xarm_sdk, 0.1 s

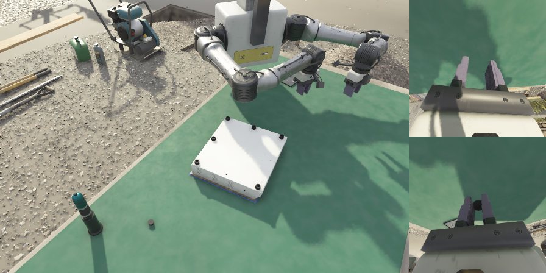R 357 131 125, 0 0 -100, 17 -99 0, 18. L 461 300 158, 0 0 -100, -34 94 0, 36. Base. Camera 1249 -589 878, -68 20 -70, 28 96 -1
right.set_servo_cartesian([357.0, 131.3, 124.9, 179.9, 0.1, 9.7])
right.set_gripper_position(161)
left.set_servo_cartesian([460.8, 299.6, 158.0, 180.0, 0.3, -160.0])
left.set_gripper_position(329)
base.move(0.0, 0.0, 0.0)

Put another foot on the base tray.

right.set_servo_cartesian([355.9, 131.4, 124.7, 179.8, 0.1, 9.7])
right.set_gripper_position(0)
left.set_servo_cartesian([459.7, 299.8, 157.8, 180.0, 0.4, -160.0])
base.move(32.3, 25.1, -5.7)
